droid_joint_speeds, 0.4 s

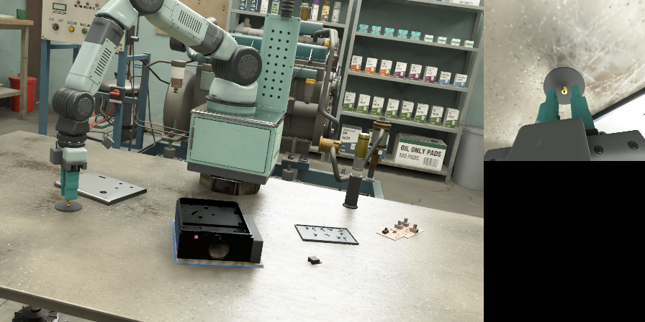R joints 43 60 12 94 -22 28 25, 423 -322 39, 0 0 -100, -68 -73 0, 20. Camera 1536 284 501, -95 -16 -26, -20 97 14

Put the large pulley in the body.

[-0.01, 0.02, -0.01, -0.01, 0.00, -0.01, 0.00, 0.78]
